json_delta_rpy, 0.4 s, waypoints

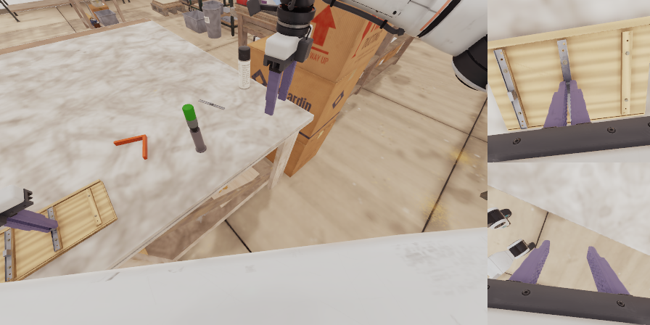R 531 -143 267, 1 2 -100, 77 -64 0, 70. L 324 571 34, 0 -1 -100, 57 -82 0, 7. Base. Camera 140 -9 551, 56 -6 -82, -11 -99 0

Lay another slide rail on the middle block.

{"right": {"position": {"x": 0.8, "y": 1.2, "z": -0.3}, "rotation": {"roll": -0.1, "pitch": 0.1, "yaw": 0.0}}, "left": {"position": {"x": -3.1, "y": -3.0, "z": -2.0}, "rotation": {"roll": 0.2, "pitch": -0.2, "yaw": 0.2}, "grip": 0.00}, "base": {"forward": 0.2, "left": 0.2, "turn_left": 0.0}}
